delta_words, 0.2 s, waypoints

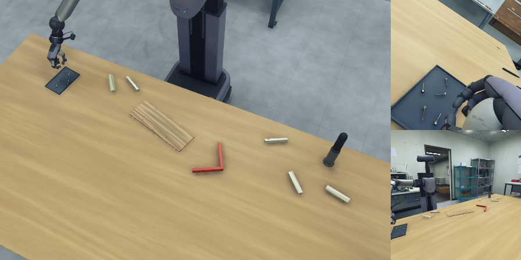R -663 1502 1312, 24 96 -17, -58 0 -82, 4, tips 15 28 90, 15 51 92, 5 37 62, -9 34 55. Base. Camera 1552, -1 85 53, 100 1 0

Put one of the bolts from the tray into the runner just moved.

R right 3 up 12 near 6 ccw 1 open 1t500500500i500500500m500500499r500500501 B500500500
